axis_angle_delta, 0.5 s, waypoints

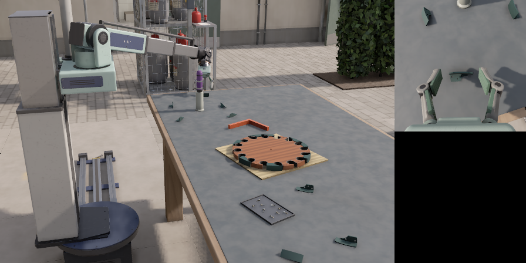R 652 373 48, -16 -67 -73, -97 24 -1, 72. Base. Camera 108 -1971 728, 20 91 -37, 98 -21 -1

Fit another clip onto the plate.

position: -0.2 -0.4 -2.8; rotation: 0.46 0.56 0.69 0.3
base: 0.0 0.0 0.0
